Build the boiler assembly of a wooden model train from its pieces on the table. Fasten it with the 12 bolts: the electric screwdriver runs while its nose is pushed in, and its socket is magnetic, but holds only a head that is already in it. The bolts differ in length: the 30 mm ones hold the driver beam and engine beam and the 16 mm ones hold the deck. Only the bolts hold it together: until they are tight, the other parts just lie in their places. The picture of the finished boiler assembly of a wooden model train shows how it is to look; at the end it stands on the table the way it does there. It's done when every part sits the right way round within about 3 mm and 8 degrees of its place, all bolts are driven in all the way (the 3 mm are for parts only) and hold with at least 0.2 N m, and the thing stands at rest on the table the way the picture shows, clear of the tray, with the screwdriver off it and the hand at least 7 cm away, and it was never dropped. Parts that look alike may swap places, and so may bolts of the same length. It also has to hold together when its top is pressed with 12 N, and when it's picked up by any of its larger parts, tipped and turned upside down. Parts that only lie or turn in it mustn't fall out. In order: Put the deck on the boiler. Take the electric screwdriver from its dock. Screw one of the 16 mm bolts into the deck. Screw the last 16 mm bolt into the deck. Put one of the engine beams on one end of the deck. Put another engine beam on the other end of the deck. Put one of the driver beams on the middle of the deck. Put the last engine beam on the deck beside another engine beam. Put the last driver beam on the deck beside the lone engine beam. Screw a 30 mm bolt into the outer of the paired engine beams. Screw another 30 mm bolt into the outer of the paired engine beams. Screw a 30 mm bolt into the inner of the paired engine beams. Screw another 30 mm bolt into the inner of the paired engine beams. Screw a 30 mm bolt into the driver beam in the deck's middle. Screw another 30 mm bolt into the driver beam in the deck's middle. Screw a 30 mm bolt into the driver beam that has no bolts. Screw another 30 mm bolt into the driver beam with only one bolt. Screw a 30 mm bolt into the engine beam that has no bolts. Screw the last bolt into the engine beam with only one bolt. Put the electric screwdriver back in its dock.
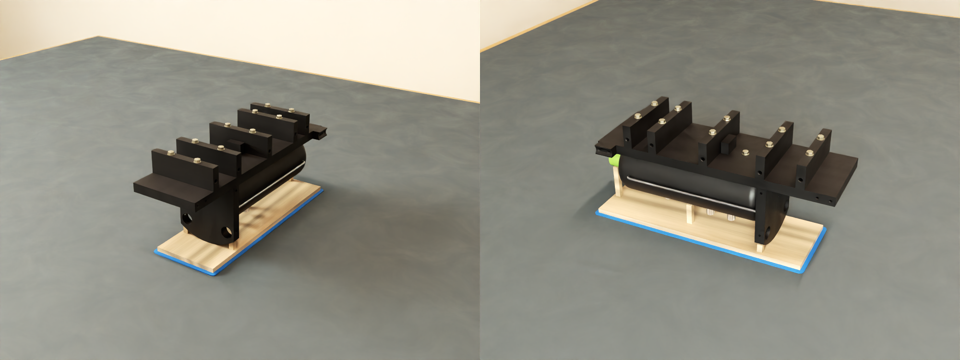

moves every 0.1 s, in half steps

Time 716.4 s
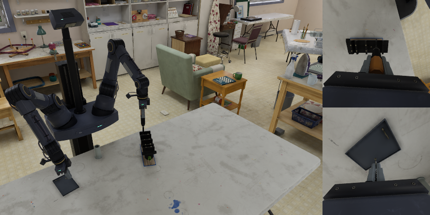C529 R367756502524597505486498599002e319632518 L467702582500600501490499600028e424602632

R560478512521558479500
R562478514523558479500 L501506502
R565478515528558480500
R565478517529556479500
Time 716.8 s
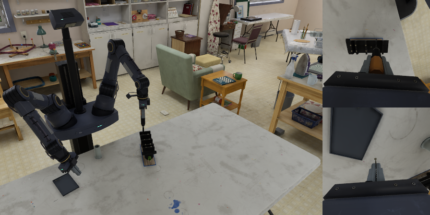C529 R381752505541591509529478593002e316633517 L467702582499600501490499600028e424602632

R566478519532556481500 L499504502
R565478517534554480500
R567478516538552481500 L499506502
R568480514540550480500 L501506502
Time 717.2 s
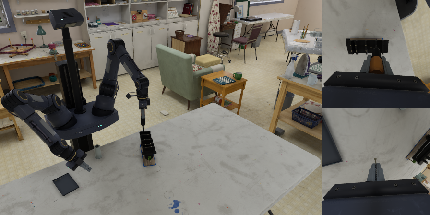C529 R396747508558581512557449564002e315638514 L467702582500600501490499600028e424602632

R566482514541548482500 L501506502
R567482516543544484500 L499506502
R567480516545542483500
R565480517547542482500
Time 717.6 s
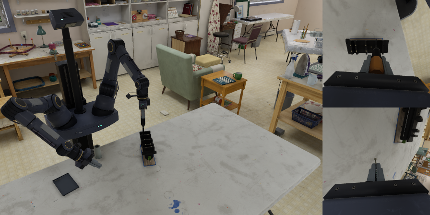C529 R411743511572568515565427521002e314647509 L467702582500600501490499600028e424602632

R566480514551542483500
R566480514553540483500
R565482517553536483500
R565482517556534484500 L499506502
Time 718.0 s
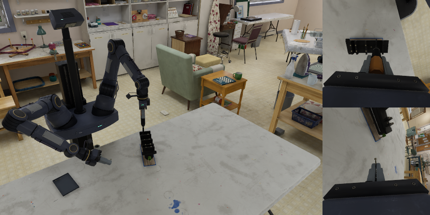C529 R424740514582554517557421477002e313660504 L467702582500600501490499600028e424602632

R563484517558530486500
R561484516558528486500
R558486515558526486500
R554488514558522486500 L499506502
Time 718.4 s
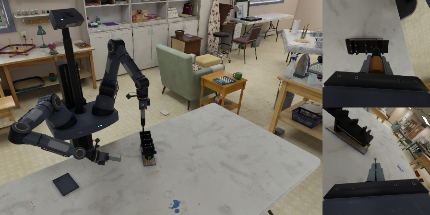C529 R439737518592535519537441428002e316678502 L467702582500600501490499600028e424602632

R549488513558518486500
R546490514558516486500 L501506502
R541494511558514486500
R536498509559512487500 L499506502
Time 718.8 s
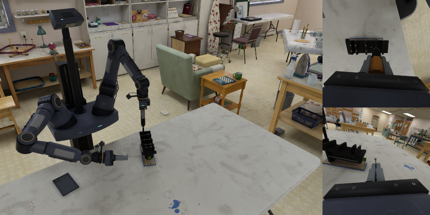C529 R449735520597516519523476406002e320694502 L467703582499600501490499600028e424602632

R527500507549508490500
R520500505537504492500
R511500503523502493500
R507498504512502497500
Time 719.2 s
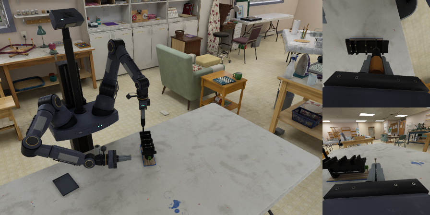C529 R453736521598506519519500402002e324701504 L467703582500600501490499600028e424602632

R505498503 L499506502
R502498501
hold
hold
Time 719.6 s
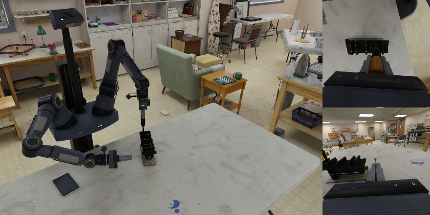C529 R454735521598506519519500402002e324702504 L467703582500600501490499600028e424602632

R499498502500500500500
hold
hold
hold
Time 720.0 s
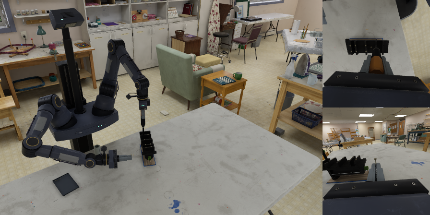C529 R453735521598506519519501402002e324702504 L467703582500600501490499600028e424602632

hold
hold
hold
hold
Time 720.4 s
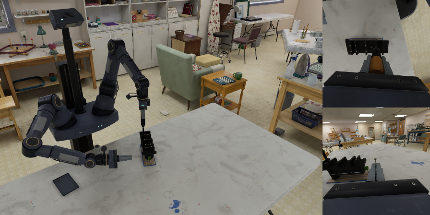C529 R453735521598506519519501402002e324702504 L467703582500600501490499600028e424602632

hold
hold
hold
hold
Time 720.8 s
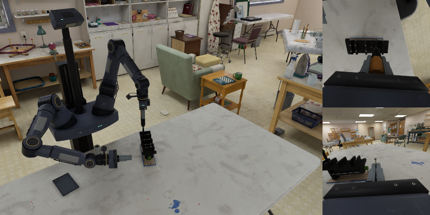C529 R453735521598506519519500402002e324702504 L467703582500600501489499599028e424602632

hold
hold
hold
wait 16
L499498502
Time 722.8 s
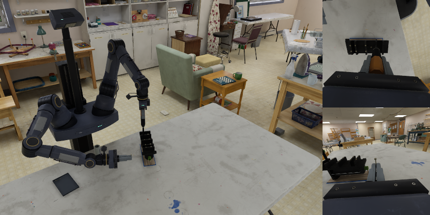C529 R453735521598506519519500402002e324702504 L467703582500600501490499600028e424602632

L498490499500504500500
L494482487500512500500
L489472470498522499500
L483468449496534501500
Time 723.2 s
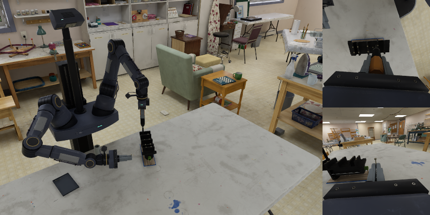C529 R454735521598506519519501402002e324702504 L466700578500600501499499600028e424602632

L481472435500546500500
L482478422500554500500
L481482418500558500500
L480482416500558500500
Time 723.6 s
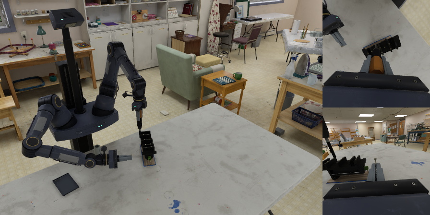C529 R454735521598506519519501402002e324702504 L463695561500600501538499593028e424604622

L479482419498558499500
L479480419498558499500
L480480421500556500500
L478482417500560500500
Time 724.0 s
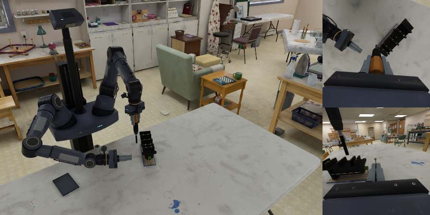C529 R453735521598506519519500402002e324702504 L458691543500600501574500567028e426609611

L481484418498558501500e502536435
L483484424498554501500
L483486434499550498500
L485494448499540498500
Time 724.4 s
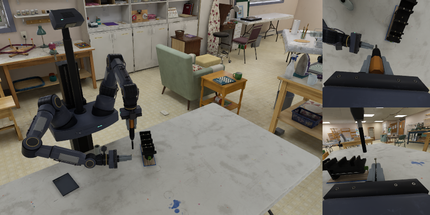C529 R453735521598506519519501402002e324702504 L455689526500600501595500531028e426617598

L488500464498526501500
L493506481498512501500
L496508495500506500500
L498504501
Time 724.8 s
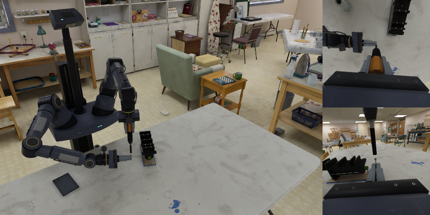C529 R453735521598506519519501402002e324702504 L453690520500600501598500518028e426620594

L499500502
hold
hold
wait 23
L501498502
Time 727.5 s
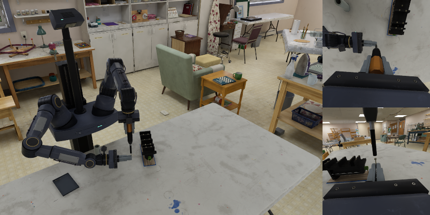C529 R453735521598506519519501402002e324702504 L453691520500600501598500518028e426620594

L501502502
L499506504
L499506504
L499502502
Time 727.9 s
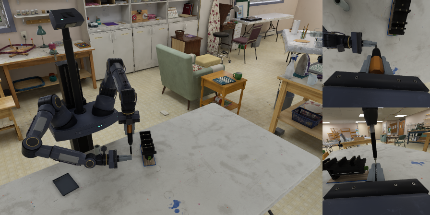C529 R453735521598506519519501402002e324702504 L453692520500600501598500518028e427621593

L499500502
L499500502500494500500
L499500502500474500500
L499500502498452501500
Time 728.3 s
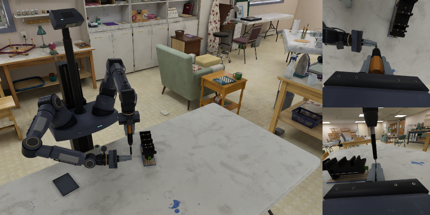C529 R453736521598506519519501402002e324702504 L453693520500600501595500532028e426621593

L499498502498428501500
L501498502500412500500
L501498502500404500500
R501496502 L499498502498400501500
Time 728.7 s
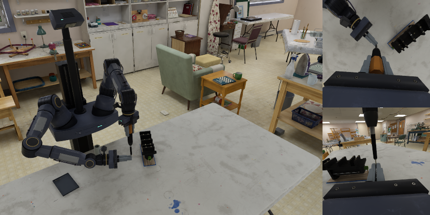C529 R453736521598506519519501402002e324702504 L453693520500600501554499584028e423621592

L499498504498398501500
L499498502500400500500
L499500502500400500500
L499498502500400500500
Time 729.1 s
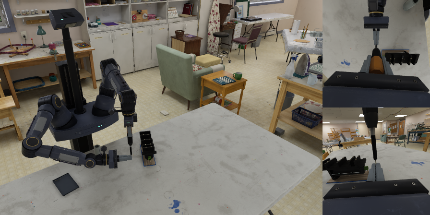C529 R453735521598506519519501402001e324702504 L453693520500600501480499598028e418621590

L499498502498400501500
L499498502500400500500
L499498502500400500500e474510482
L499498502499402498500
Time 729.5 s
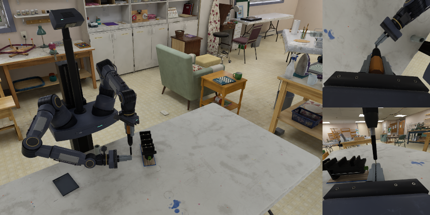C529 R454735521598506519519501402001e324702504 L453693520500600501418499558028e413622587

L497498503499410498500
L499498504500424500500
L501498504498446501500
L501498502500470500500
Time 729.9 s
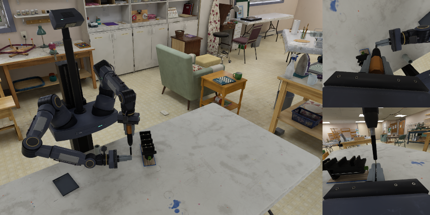C529 R454735521598506519519501402002e324701504 L453693521500600501401500511028e410623585

L499496502499486498500
L499494502
hold
hold
hold
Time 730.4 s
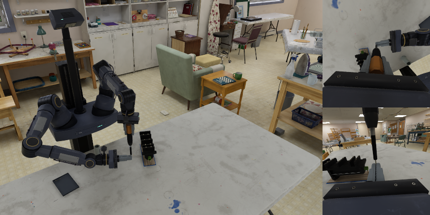C529 R454735521598506519519501402001e324702504 L453693521500600501400500508028e409623585

L501494504
hold
hold
hold
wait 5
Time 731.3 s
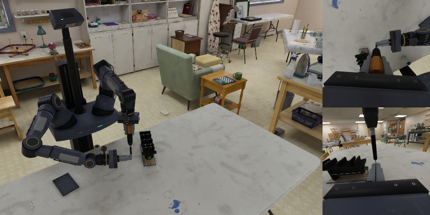C529 R454735521598506519519501402001e324702504 L453693521500600501400500508028e409623585

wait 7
L501496502
L501498502
L501500502
hold
R499498502500500500514
R499498502500500500508
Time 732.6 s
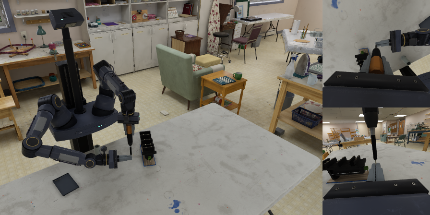C529 R454736521598506519519501402001e324702504 L453693521500600501400500508028e409623585

hold
hold
hold
hold
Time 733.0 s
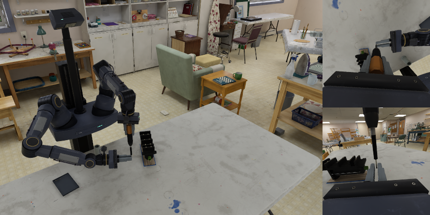C529 R453736521598506519519501402008e324702504 L453693520500600501400500508028e409623585

hold
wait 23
R499498502 L499496504500502500500
R492498502 L501490510500508500500
R483498499496500501500 L504486520500514500500
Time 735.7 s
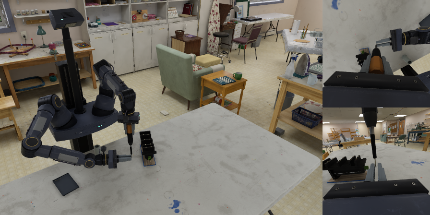C529 R452735521598506519519500402008e323702504 L453692522500600501401500512028e409622586

R470500496486498502500 L504482536500524500500
R457504496474496505500 L507478554500536500500
R447508496459494510500 L512476571501542502500
R441512496443492512500 L517476582501546502500
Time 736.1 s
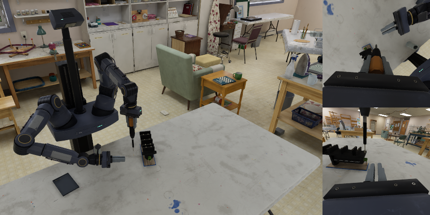C529 R442737519597516519522477405008e316696503 L455688534500600501408500539028e410615595

R443514496435486514500 L516482587500546500500
R440516494433482515500 L515486589500544500500
R440518494433480515500 L517492589500544500500
R440518494433478515500 L520496592500544500500
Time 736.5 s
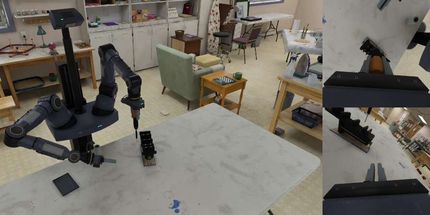C529 R430740517592533519536441428008e308683502 L459686551500600500424500565028e413605612

R440518494433474515500 L518498593502542499500
R438518495434470517500 L517500595502544499500
R439516499438468517500 L513500590501544502500
R439516499440464517500 L514502587501544502500
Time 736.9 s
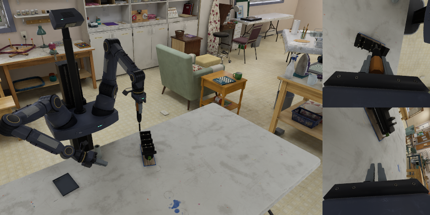C529 R415745516582555516557420480008e305667504 L463687574500600500454500589028e418601630

R437516497442460516500 L516510585500546500500
R436516495444458516500 L514516577500546500500
R438516493447456517500 L509520562500538500500
R438516493449454519500 L506522542500528500500
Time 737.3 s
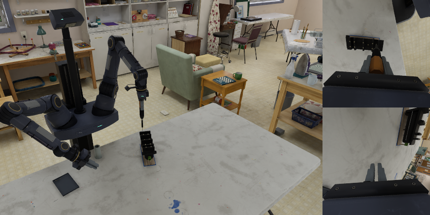C529 R401749514569571514564430533008e307652508 L465691588500600500483500599028e422600645

R436516493450452521500 L505518524502518499500
R434516494452448520500 L501510512502510499500
R434512494455446519500 L497504505500504500500
R436512495460446520500 L497500503
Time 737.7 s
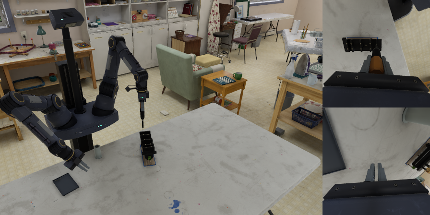C529 R389752513555583511552455573008e311640513 L466694591500600501490499600028e423600646

R436512495462444521500 L497498503
R434512496465440522500
R434512494467438522500
R433512492471438523500
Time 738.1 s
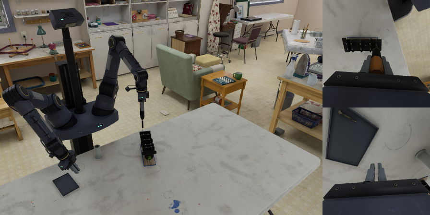C529 R373755511535593508511488599008e316632518 L466694591500600500490500600028e423600646

R432514494474436524500
R434512494476436524500
R432512494480434524500
R433510492484436523500e526490511
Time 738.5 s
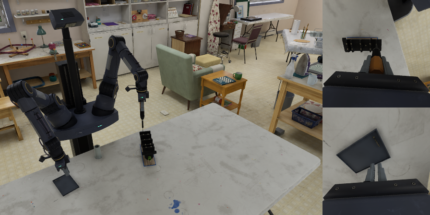C529 R358758509515599504463502593008e320629521 L466694591500600500490500600028e423600646

R441508490488442522500
R452508493491450521500
R466506497494464514500
R477502500496478509500
